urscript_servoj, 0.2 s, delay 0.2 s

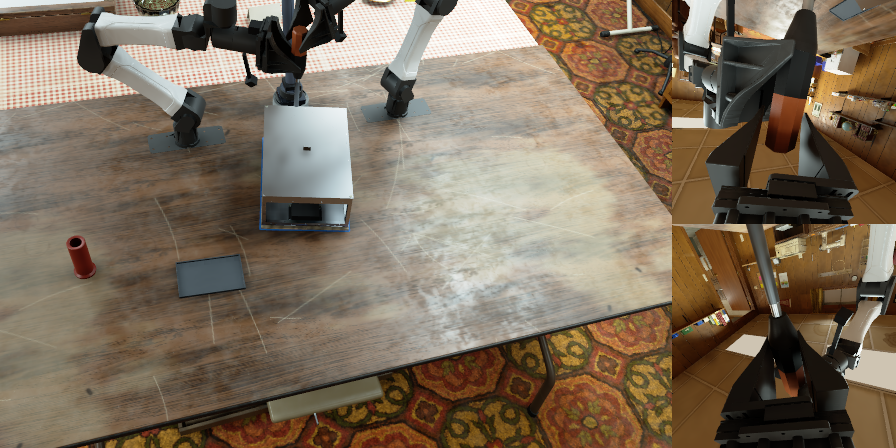R joints 68 -55 138 7 94 0, 178 -41 1062, 44 90 0, -90 44 0, 34. L joints 70 -18 89 39 89 0, 181 -45 1129, 31 -89 -34, 95 32 0, 50. Camera 1401 -410 2071, -58 25 -78, 29 95 9
servoj([1.1881, -0.9541, 2.4055, 0.1196, 1.6438, -0.0035]) # right
rq_move(140) # right
servoj([1.2294, -0.3103, 1.5472, 0.6806, 1.5618, -0.0080]) # left
rq_move(86) # left

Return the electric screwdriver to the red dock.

rq_move(174) # right
servoj([1.2294, -0.3300, 1.5503, 0.6963, 1.5618, -0.0080]) # left
